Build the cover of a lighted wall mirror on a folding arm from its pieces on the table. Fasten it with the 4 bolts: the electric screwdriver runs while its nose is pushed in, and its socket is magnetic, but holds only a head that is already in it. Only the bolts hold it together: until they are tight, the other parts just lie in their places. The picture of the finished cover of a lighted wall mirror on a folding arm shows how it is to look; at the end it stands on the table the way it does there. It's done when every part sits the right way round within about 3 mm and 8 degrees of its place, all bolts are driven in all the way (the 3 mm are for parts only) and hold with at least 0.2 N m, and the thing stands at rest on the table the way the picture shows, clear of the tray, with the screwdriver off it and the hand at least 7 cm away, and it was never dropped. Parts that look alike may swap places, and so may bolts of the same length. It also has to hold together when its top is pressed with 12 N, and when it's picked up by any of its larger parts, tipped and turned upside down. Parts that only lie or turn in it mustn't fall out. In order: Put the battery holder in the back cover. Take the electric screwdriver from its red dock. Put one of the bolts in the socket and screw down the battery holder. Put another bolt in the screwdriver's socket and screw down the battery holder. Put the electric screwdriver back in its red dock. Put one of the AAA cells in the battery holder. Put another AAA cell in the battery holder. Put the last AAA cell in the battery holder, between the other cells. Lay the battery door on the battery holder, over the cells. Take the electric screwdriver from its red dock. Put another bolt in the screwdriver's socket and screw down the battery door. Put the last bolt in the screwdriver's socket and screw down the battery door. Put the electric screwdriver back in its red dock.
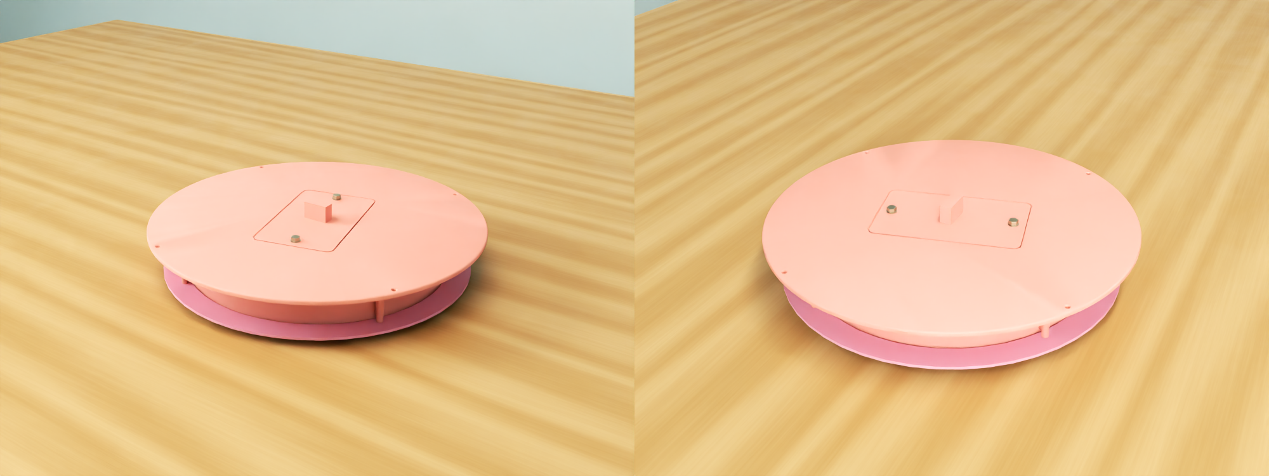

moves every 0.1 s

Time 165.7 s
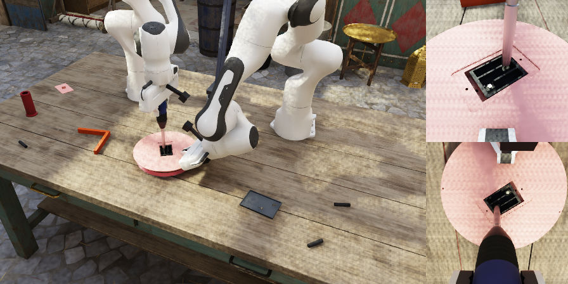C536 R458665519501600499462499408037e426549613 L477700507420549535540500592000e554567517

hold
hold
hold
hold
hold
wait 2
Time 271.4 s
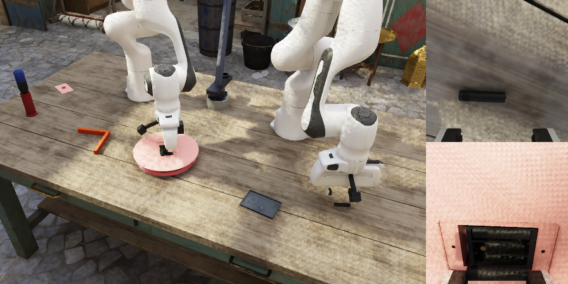C536 R464699515501600493482507598048e439562588 L603700458500600500400500499057e595557523

R501506501499500499500
R500506501
hold
R500501502
R500501502502500501500
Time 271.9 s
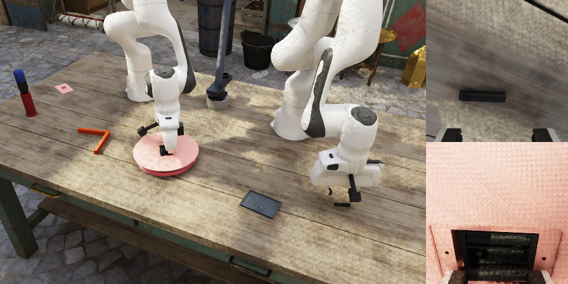C536 R464701516501600492482508598048e439563587 L603700458500600500400500499057e595557523

R500502501503500501500
R500502500504500501500
R500502501504500500500
R500503501504500500500
R500503501504500501500
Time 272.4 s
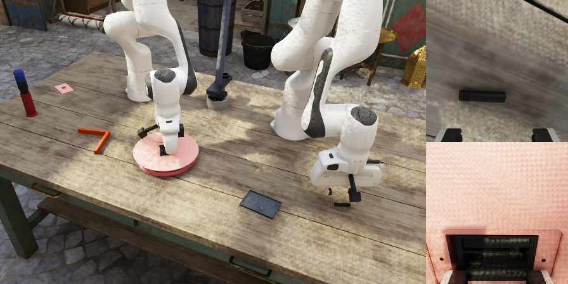C536 R464702516500600499482501598048e439564586 L603700458500600500400500499057e595557523

hold
hold
hold
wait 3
Re503500502
hold
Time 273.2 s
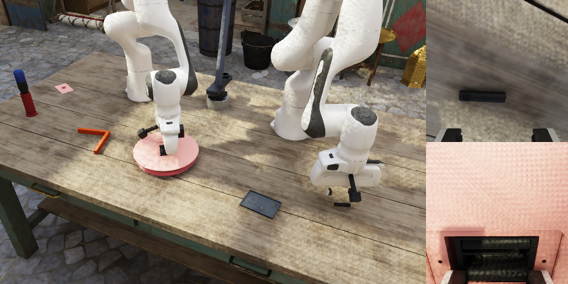C536 R464702516499600500482499598048e440564586 L603700458500600500400500499057e595557523

hold
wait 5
R500500500500500500514
R500500500500500500505
hold
hold
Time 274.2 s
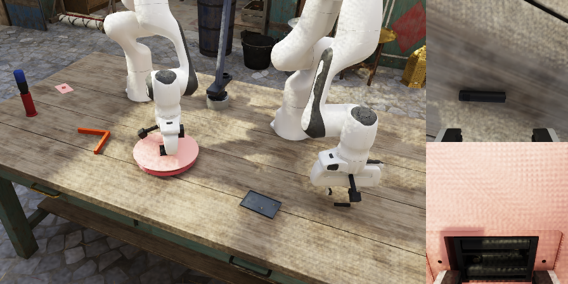C536 R464702516499600500482499598053e440564586 L603700458500600500400500499057e595557523

hold
hold
R500497500
R500493500
R500492500500500499460
R500496500500500497460
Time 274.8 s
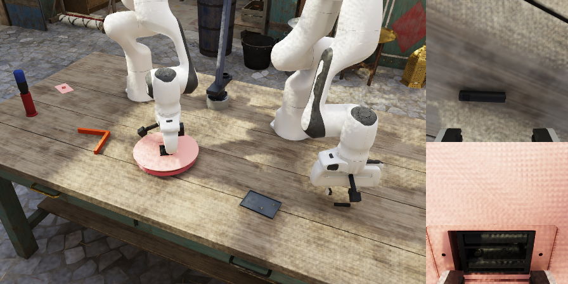C536 R464701516499600500482500598053e439563587 L603700458500600500400500499057e595557523

R501499500501500494460
R502500500502500490460
R502500499502500487467
R502500499503500485500
R503499500503500484500
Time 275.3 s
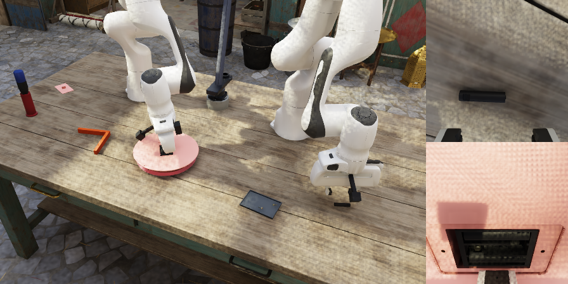C536 R465700516518598504481500598000e432563585 L603700458500600500400500499057e595557523

R503498499502500485500
R502499500502500488500
R501500500502501492500
R501500500501501495500
hold
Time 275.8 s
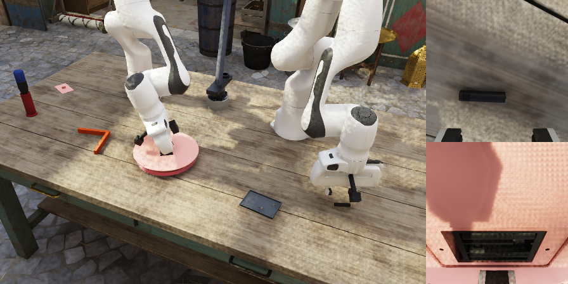C536 R466700516536593506482500598000e424564582 L603700458500600500400500499057e595557523

R500501500
R499504500
R499505500
R500504500
R500503500
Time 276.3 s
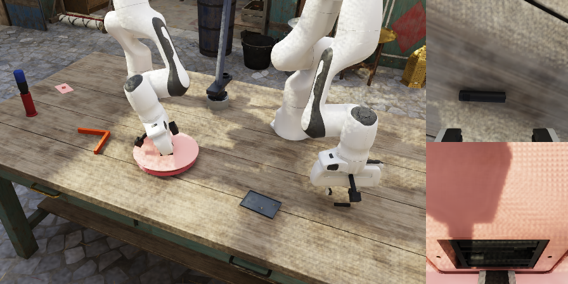C536 R466701516536593506482500598000e424565581 L603700458500600500400500499057e595557523

R500503500
R500503500
R500503500
R500503500
hold
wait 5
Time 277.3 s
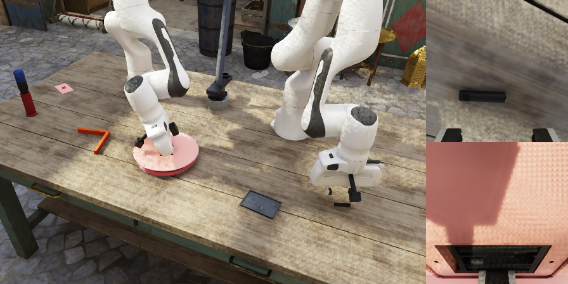C536 R466702516536593506482500598000e424566580 L603700458500600500400500499057e595557523

Re507501500
hold
hold
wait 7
R501503500
R502503500
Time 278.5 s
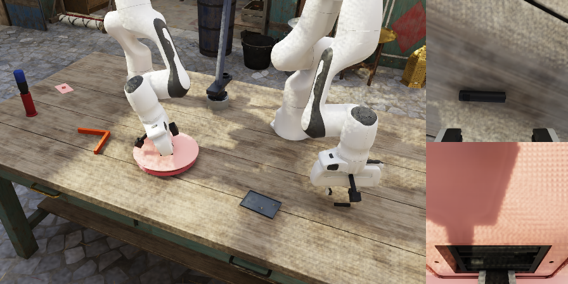C536 R466702516536593506482500598000e426565581 L603700458500600500400500499057e595557523

R503503500
R504503501
hold
hold
R503502501
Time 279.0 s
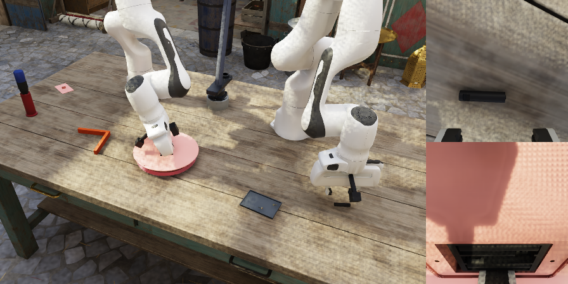C536 R466702516536593506483500598000e426565581 L603700458500600500400500499057e595557523

R503499501
R502498501
R498498500
R497499499
R498501499
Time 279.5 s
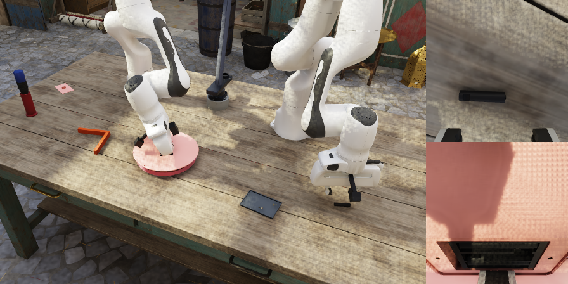C536 R466701516536593506482500598000e426565581 L603700458500600500400500499057e595557523

R500502500
R500503500
R500502500
R500503500
hold
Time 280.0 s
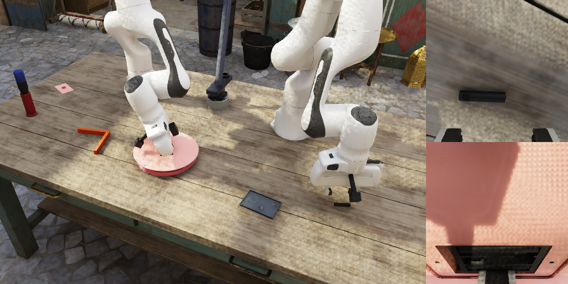C536 R466702516536593506482500598000e426565581 L603700458500600500400500499057e595557523

hold
R501503500
R502503501
R503503501
R504503501
hold
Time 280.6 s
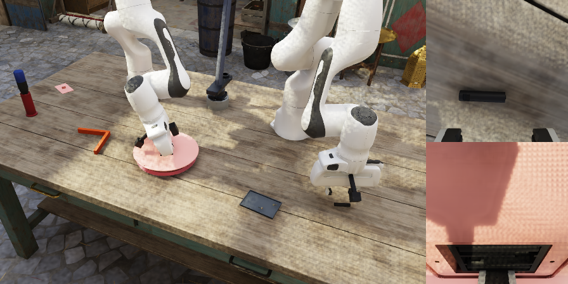C536 R466702516536593506482500598000e426565581 L603700458500600500400500499057e595557523

hold
hold
hold
hold
hold
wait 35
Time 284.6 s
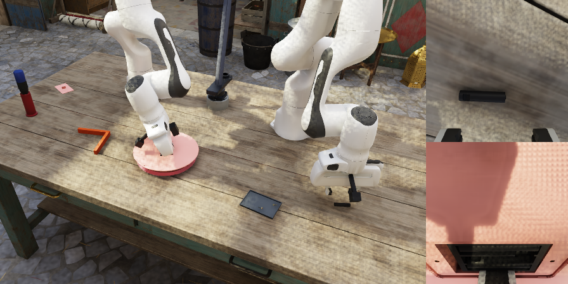C536 R466702516536593506482500598000e426565581 L603700458500600500400500499057e595557523

hold
hold
L500501500500500500460
L500503499500501500460
L501505497500501500460
L503506496500501500463
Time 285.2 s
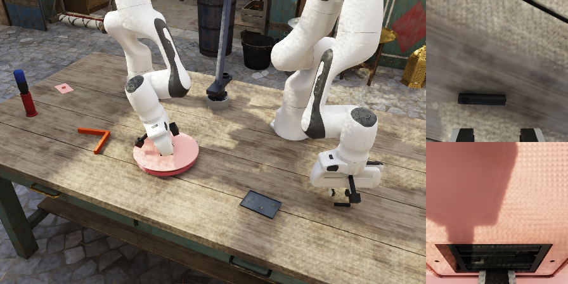C536 R466702516536593506482500598000e426565581 L603701458500600500400500500037e596558521

L504507496500501500500
L504508497500502500500
L504508497
L505507497500501500500
L505508497500501500500
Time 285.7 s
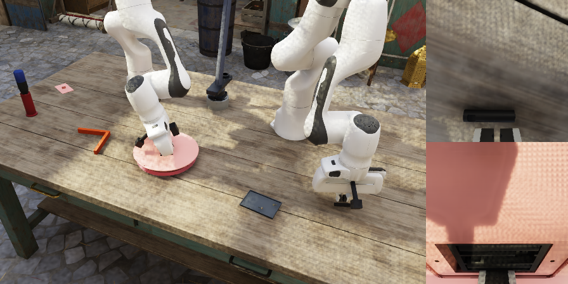C536 R466702516536593506482500598000e426565581 L605705456500600500400500503005e598561517

L504507497500502500500
L503506497
L502505498
L501504499
L500503500
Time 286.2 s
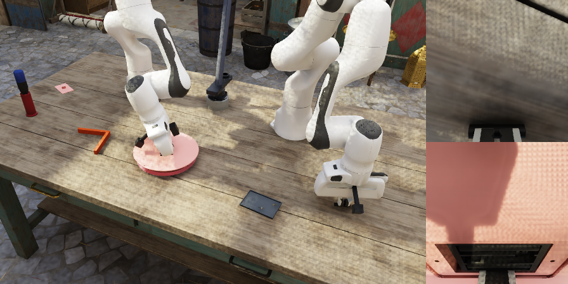C536 R466702516536593506482500598000e426565581 L607708455500600501400500504005e599563514

L500502500
L500502500
L500503500
hold
L500503502
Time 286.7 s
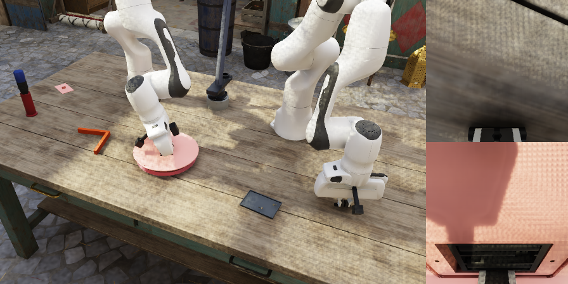C536 R466702516536593506482500598000e426565581 L607709454500600500400500504004e599563514

L500503504
L500503505
L500503507
L500503507
L500503507
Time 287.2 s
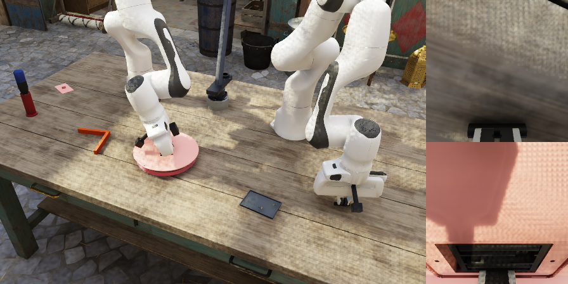C536 R466702516536593506482500598000e426565581 L607709457500600500400500504005e599563515

L500503508
L500503508
L500503508
L500503507
L500503507
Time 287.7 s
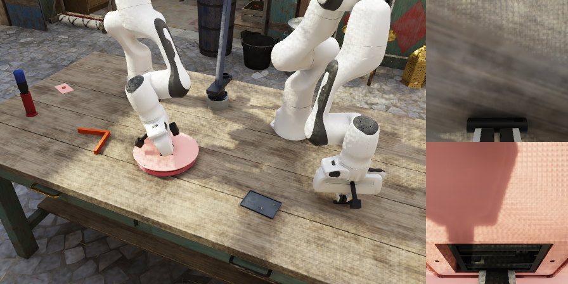C536 R466702516536593506482500598000e426565581 L607708460500600500400500504005e599562516

hold
hold
L499502501
L499501501
L499499501
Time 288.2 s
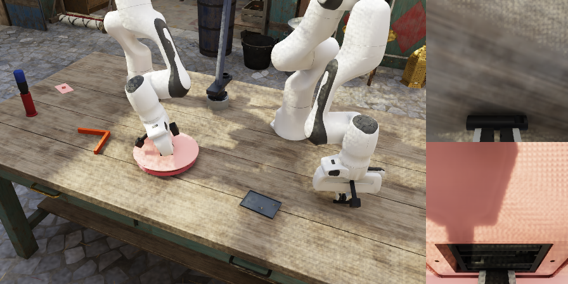C536 R466702516536593506482500598000e426565581 L607708461500600500400500504005e599562516

L499498500500500500540
L500495499500500500540
L500493498500500500540
L500491496500500500534
L500492495
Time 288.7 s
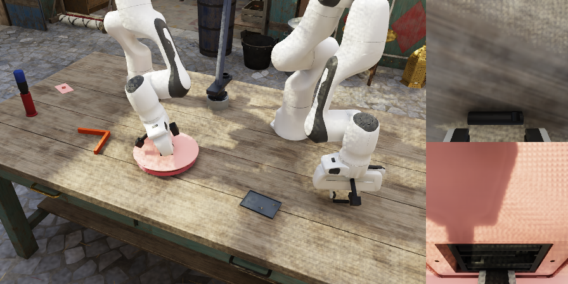C536 R466702516536593506482500598000e426565581 L607706461500600500400500504045e599560519

L501495496
hold
L500500500
hold
Le534503509
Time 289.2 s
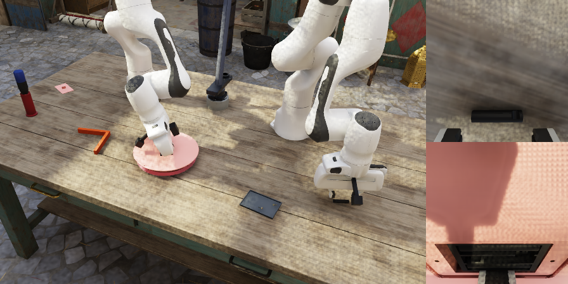C536 R466702516536593506482500598000e426565581 L607705459500600501400500505057e599560519

hold
hold
R502503501 L500499499
hold
L500500500
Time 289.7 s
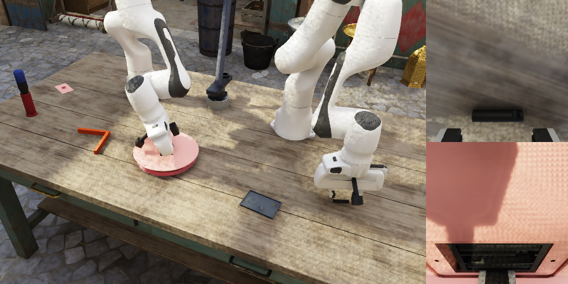C536 R466702516536593506482500598000e426565581 L607704459500600500400500504057e607560522

hold
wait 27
L500502501498500500500
L500504502497500500500
L500506503496500500500
L500507502495500500500
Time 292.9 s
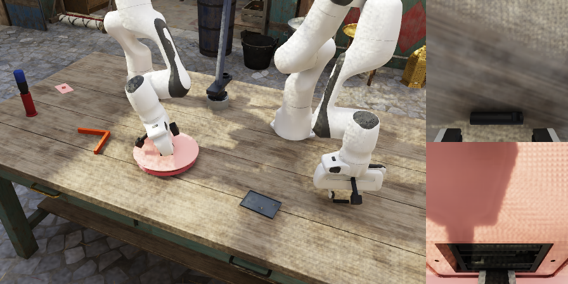C536 R466702516536593506482500598000e426565581 L607706460500600496400500504057e607561521

L500507501496500500500
L500507500
L500506500499500500500
L500505500
L500503500
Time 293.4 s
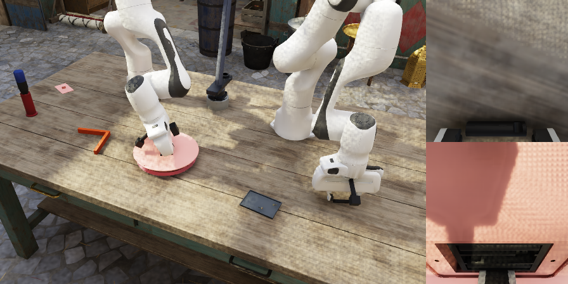C536 R466702516536593506482500598000e426565581 L607709460500600492400500504057e607563517

L500501500500500500496
L500500500
hold
L500500500500500500496
L500500500500500500496
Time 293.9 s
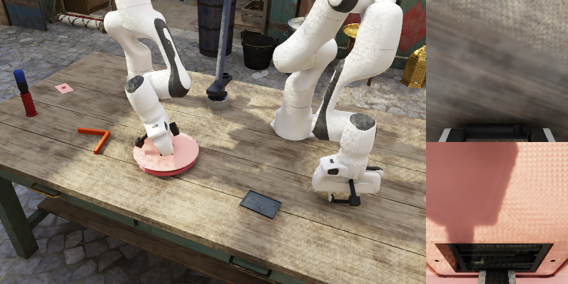C536 R466702516536593506482500598000e426565581 L607709460500600492400500504051e607564517

L500500500500500500496
L500500500500500500496
hold
hold
L500500500500500500496
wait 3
Le512502503
hold
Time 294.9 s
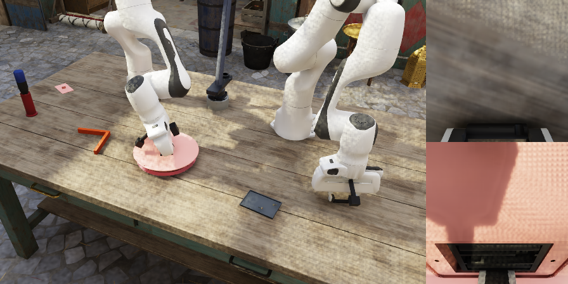C536 R466702516536593506482500598000e426565581 L607709460500600492400501504048e608564517

R503503501
hold
R502503501
hold
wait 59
L500500500500500500515
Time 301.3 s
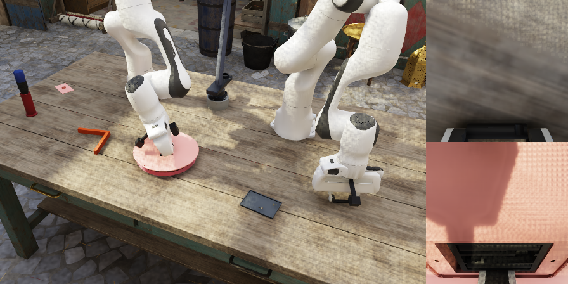C536 R466702516536593506482500598000e426565581 L607709460500600492400500504048e610564518

L500500500500500500509
hold
hold
L500500500499500500500
L500500500497500500500
L500500500494500500500
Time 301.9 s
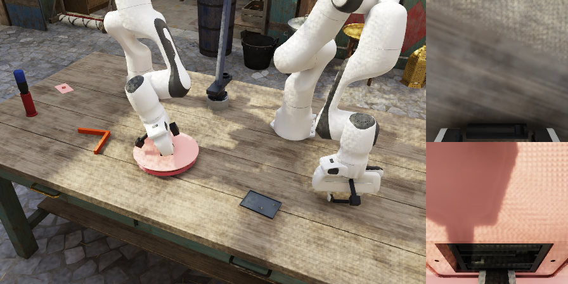C536 R466702516536593506482500598000e426565581 L607709460500600490400500504057e609564517

L500501500490500500500
L499502502487500501500
L498500501484500501500
L500498499483500500500
L508499500486497499500
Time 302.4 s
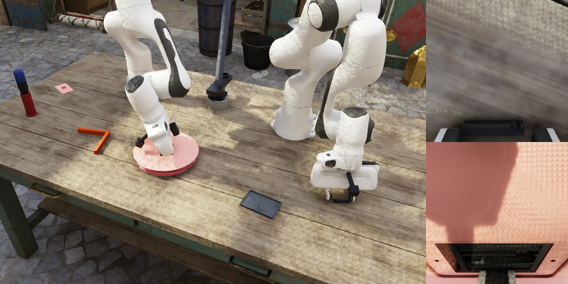C536 R466702516536593506482500598000e426565581 L606709461498594467400499504057e591570505

L503500499492499499500
R503503501500499500500 L499500499497501499500
L496500499
R502503501
hold
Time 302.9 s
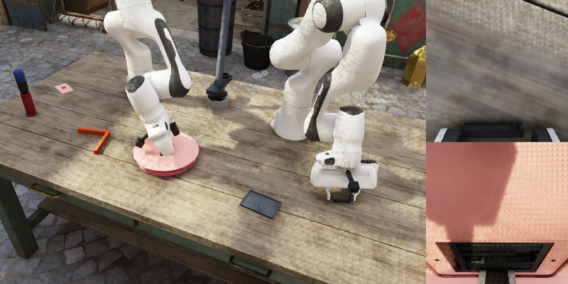C536 R466702516536593506482500598000e427565581 L607709460499592461400500504057e596571505

Le519497507
L500500500
hold
L500500500
hold
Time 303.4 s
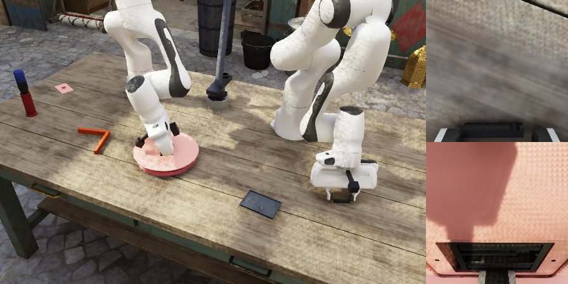C536 R467702516536593506482500598000e427565581 L607709460499592460400500503057e601570507

hold
L500500500
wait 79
L501501500
hold
L502501500501500500500
L502500500
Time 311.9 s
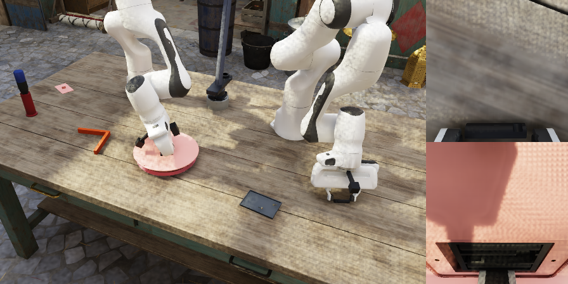C536 R467702516536593506482500598000e427565581 L607709460499592461400500504057e601570507

L501500500501500500500
L500500500501500500496
hold
hold
L500500500500500500496
